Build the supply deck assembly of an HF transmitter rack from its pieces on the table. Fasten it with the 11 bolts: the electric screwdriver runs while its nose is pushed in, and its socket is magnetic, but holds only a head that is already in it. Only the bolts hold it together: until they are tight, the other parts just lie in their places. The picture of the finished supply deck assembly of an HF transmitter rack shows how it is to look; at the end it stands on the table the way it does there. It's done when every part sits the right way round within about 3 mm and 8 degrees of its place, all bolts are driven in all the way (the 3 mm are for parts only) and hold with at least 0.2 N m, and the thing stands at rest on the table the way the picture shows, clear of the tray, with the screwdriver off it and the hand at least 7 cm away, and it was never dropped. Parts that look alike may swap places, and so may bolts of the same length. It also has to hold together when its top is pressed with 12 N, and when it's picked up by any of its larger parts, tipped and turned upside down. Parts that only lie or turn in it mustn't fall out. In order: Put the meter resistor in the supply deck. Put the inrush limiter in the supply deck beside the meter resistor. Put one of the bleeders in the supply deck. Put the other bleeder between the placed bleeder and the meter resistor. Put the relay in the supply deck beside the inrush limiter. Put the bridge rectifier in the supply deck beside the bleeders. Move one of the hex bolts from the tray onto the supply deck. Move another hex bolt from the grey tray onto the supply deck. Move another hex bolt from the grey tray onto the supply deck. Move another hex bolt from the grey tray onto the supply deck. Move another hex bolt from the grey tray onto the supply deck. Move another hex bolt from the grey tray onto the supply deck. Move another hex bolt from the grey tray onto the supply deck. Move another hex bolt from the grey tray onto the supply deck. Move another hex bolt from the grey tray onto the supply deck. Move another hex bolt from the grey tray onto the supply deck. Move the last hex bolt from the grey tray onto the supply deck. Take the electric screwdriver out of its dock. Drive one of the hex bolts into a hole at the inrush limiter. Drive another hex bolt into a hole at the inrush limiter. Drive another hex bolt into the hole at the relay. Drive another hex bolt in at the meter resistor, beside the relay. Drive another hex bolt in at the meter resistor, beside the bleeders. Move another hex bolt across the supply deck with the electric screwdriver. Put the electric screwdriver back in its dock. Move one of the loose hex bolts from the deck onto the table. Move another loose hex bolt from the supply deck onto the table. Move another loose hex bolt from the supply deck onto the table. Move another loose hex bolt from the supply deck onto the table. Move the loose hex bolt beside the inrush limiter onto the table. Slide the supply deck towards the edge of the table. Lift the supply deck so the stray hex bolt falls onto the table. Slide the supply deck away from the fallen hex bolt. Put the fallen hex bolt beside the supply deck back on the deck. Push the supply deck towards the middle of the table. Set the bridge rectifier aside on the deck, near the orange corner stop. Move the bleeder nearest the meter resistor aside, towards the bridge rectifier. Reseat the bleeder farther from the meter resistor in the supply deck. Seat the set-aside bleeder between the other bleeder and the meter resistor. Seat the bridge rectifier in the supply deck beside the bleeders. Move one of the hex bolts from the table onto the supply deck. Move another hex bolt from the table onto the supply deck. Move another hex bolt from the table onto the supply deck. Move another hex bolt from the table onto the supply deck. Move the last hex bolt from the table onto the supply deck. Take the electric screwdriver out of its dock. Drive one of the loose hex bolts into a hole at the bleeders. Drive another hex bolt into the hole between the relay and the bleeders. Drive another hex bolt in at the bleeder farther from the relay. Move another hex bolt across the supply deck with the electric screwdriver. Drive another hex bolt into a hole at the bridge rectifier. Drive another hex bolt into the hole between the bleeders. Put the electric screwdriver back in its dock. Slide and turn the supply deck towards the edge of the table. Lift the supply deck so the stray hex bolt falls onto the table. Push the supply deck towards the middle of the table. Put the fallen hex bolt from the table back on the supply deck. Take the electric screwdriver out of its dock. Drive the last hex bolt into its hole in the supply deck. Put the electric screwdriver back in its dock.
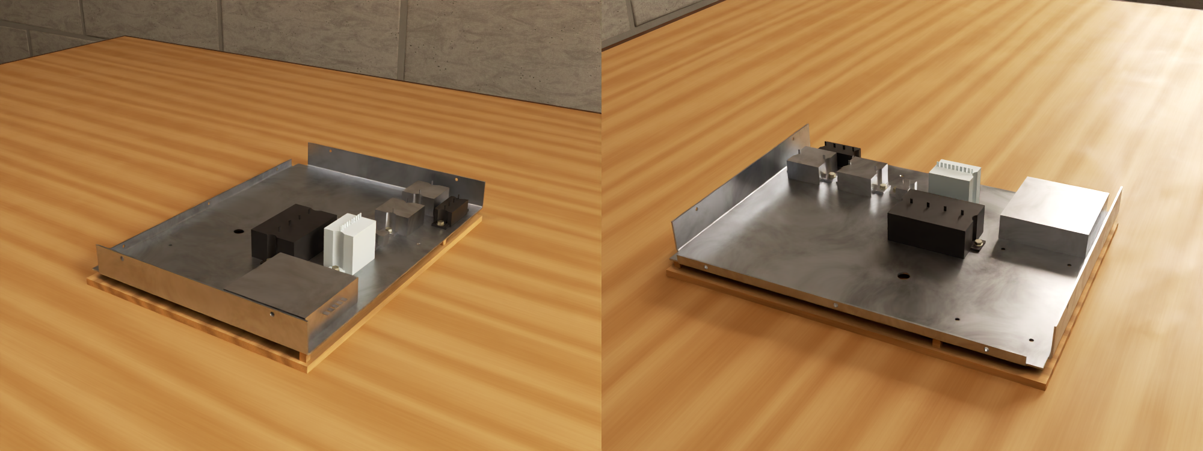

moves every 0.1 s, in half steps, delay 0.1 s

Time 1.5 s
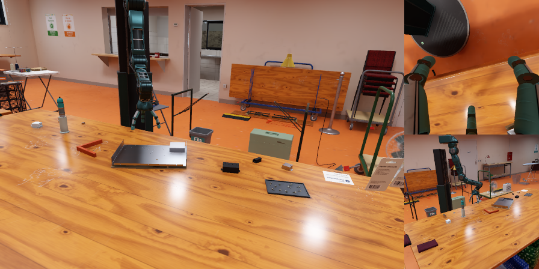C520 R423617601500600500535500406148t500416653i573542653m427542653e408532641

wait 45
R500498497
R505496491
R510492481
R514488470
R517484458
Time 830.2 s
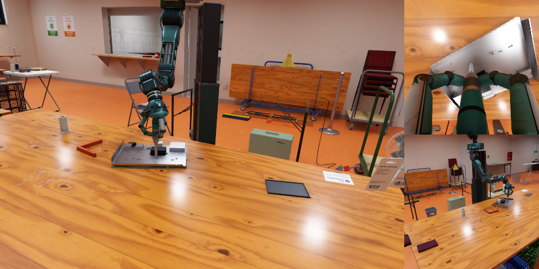C520 R457595498498600498443501582024t500479636i518511636m484509635e456546579

R493460516i482486484m516487485
R481462534i482486484m516487485
R470468548i482486484m516487485
R458482569i482486484m516487485
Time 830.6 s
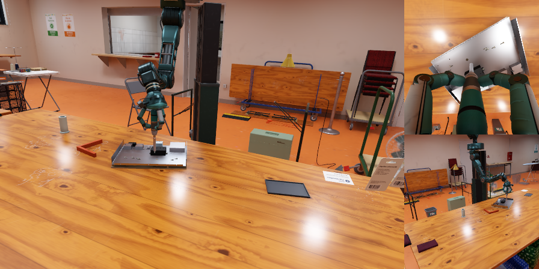C520 R455588503498600498443501582024t500479636i518511636m484509635e455547581

R453494584i482486484m516487485
R454504585i482486484m516487485
R458510574i482486484m516487485
R466516557i482486484m516487485
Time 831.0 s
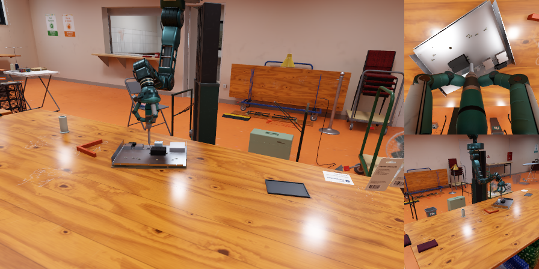C520 R445587520498600497443501582024t500479636i518511636m484509635e453552593

R476520540i482486484m516487485
R488518520i482486484m516487485
R494516508i482486484m516487485
R498508501i482486484m516487485
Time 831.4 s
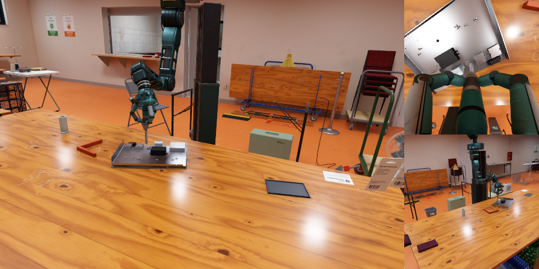C520 R441591527498600498443501582024t500479636i518511636m484509635e454554601

Ri482486484m516487485
Ri482486484m516487485
Ri482486484m516487485
Ri482486484m516487485
Ri482486484m516487485
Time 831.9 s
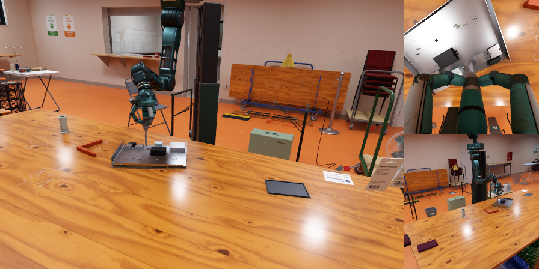C520 R441592527498600498443500582024t500479636i518511636m484509635e454554601

Ri482486484m516487485
Ri482485484m516487485
Ri482485484m516487485
Ri482485484m516487485
Rt500515489i482485484m516487485
Ri482485484m516487485
Ri482485484m516487485
Ri482485484m516487485
Ri482485484m516487485
R500502500i482485484m516487485
R500506500i482485484m516487485
R499510498i482485484m516487485
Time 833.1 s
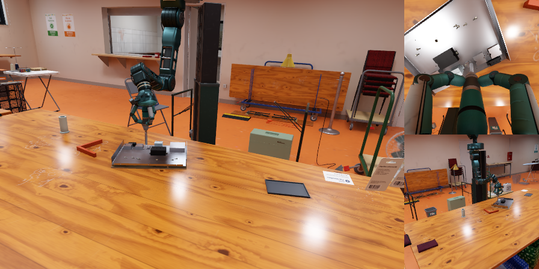C520 R441592527498600498443500582024t500479636i518511636m484509635e454554601

R499512498i482485484m516486485
R498510501i482485484m516486485
Ri482485484m516486485
R500500500i482485484m516486485
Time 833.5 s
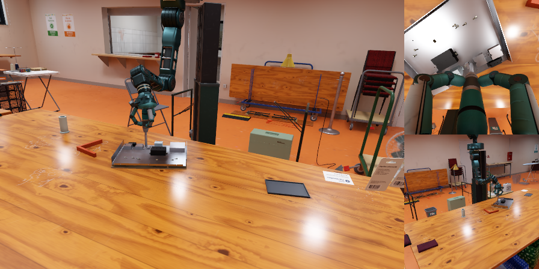C520 R441594527498600498443500582024t500479636i518511636m484509635e454554602

Ri482485484m516486485
Ri482485484m516486485
Ri482485484m516486485
Ri482485484m516486485
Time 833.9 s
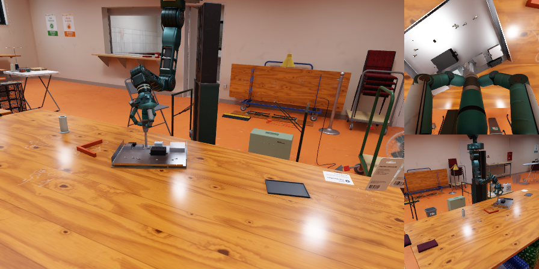C520 R441594527498600498443500582024t500479636i518511636m484509635e454554602

Ri482485484m516486485
Ri482485484m515486485
Ri482485484m515486486
Ri482485484m515486486
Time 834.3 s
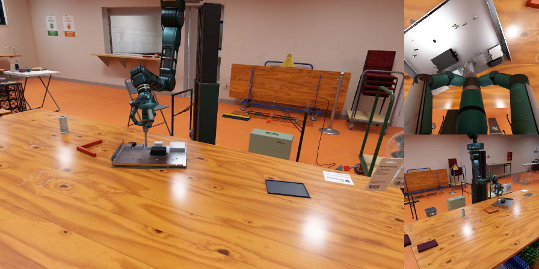C520 R441594527498600498443500582024t500479636i518511636m484509635e454554602

Ri482485484m515486486
Rt500516489i482485484m515486486
Ri482485484m515486486
R503498500i482485484m515486486
